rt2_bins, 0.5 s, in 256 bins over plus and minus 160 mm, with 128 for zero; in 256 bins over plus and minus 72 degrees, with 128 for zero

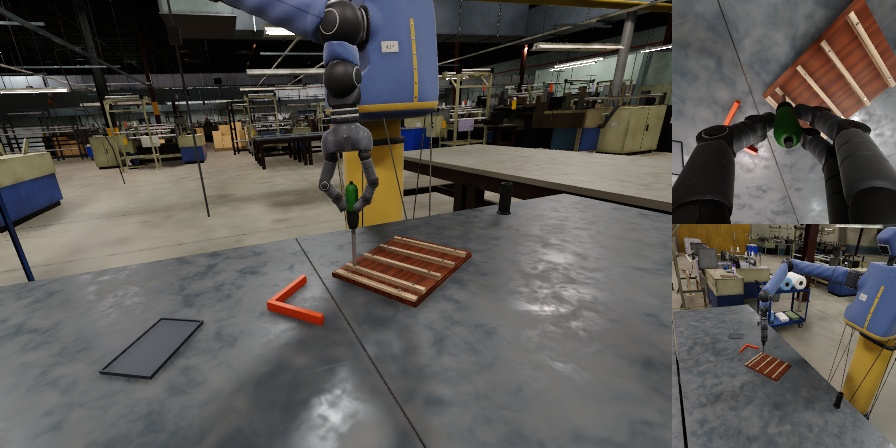R 733 -449 187, -1 3 -100, 30 95 3, 16, tips 0 -20 176, 15 21 178, -15 14 177. Base. Camera 1408 -690 374, -91 27 -31, 30 95 -6

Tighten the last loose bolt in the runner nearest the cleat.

0 128 128 129 128 128 127 254 128 128 128 128 128 128 128 128 128 128 128 128
